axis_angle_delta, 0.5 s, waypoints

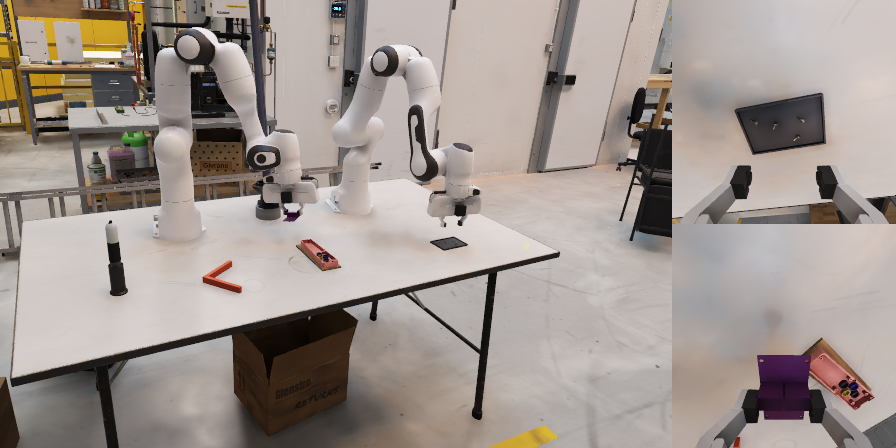R 256 -7 111, 10 8 -99, 70 70 13, 40. L 501 513 84, 0 0 -100, 17 98 0, 56. Camera 1811 -700 746, -81 45 -37, 47 88 5

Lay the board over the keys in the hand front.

right position: 4.9 0.6 0.0; rotation: 0.05 0.11 -0.99 33.0; gripper: 0.0
left position: 0.0 0.0 0.0
